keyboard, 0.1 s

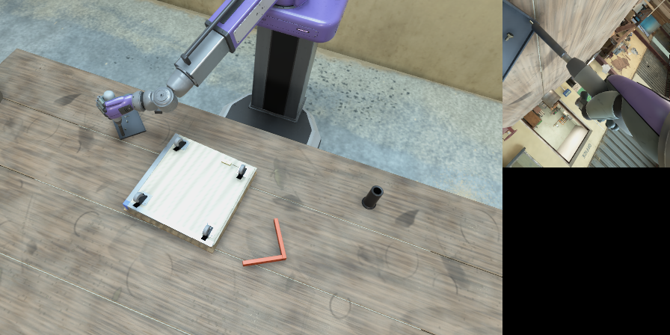R -444 945 843, -80 4 60, -58 19 -79, 0, tips 35 65 102, 19 32 74, 6 29 74, -8 26 69, -20 27 70. Base. Camera 1107, 5 85 53, 100 -5 0

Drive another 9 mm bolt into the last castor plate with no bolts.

> a1 r2
